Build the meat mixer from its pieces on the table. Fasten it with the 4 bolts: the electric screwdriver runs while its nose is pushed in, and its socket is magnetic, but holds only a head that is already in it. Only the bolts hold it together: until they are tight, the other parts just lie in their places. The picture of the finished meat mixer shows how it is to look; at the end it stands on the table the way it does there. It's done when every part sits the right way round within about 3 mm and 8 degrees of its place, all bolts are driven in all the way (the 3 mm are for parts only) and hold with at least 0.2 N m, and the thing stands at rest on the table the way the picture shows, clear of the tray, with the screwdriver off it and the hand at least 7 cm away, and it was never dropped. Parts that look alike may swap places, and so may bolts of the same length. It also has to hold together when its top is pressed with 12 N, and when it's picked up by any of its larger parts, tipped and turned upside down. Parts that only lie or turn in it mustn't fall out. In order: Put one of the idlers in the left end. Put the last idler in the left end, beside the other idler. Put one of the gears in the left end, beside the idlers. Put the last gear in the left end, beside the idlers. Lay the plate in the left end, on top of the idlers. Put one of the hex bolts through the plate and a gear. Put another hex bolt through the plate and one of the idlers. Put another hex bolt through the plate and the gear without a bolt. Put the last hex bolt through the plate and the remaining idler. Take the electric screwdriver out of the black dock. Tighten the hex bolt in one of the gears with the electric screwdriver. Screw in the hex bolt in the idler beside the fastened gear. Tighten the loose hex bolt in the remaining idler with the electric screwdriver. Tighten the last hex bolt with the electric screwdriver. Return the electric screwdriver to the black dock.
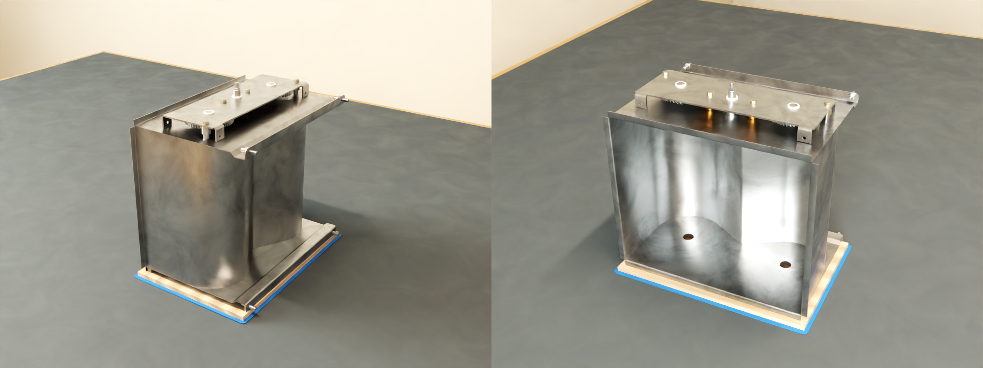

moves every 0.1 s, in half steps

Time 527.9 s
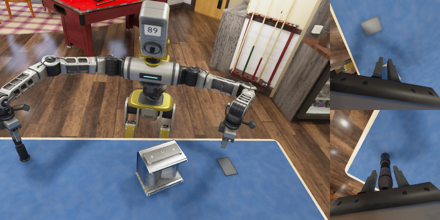C539 R342715433500600500582500443046e370654499 L584692423500600500473500404013e617657484

R500442500
R501432503
R502428501
R500430500e507472495
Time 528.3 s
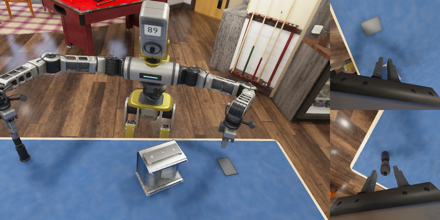C539 R343701433500600499582499443046e370650500 L584692423500600500473500404013e617657484

R500446500
R500464500
R500484500
hold
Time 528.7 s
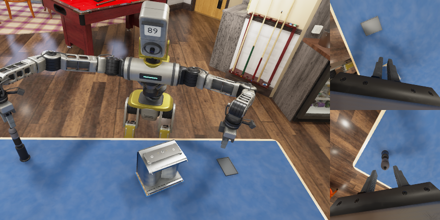C539 R342694433500600500582500443046e371647499 L584692423500600500473500404013e617657484

hold
hold
hold
hold
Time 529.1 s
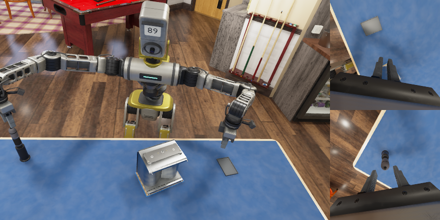C539 R342694433500600500582500443046e371647499 L584692423500600500473500404013e617657484

hold
hold
hold
hold
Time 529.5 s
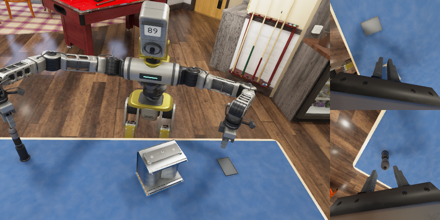C539 R342694433500600500582500443046e371647499 L584692423500600500473500404013e617657484

done
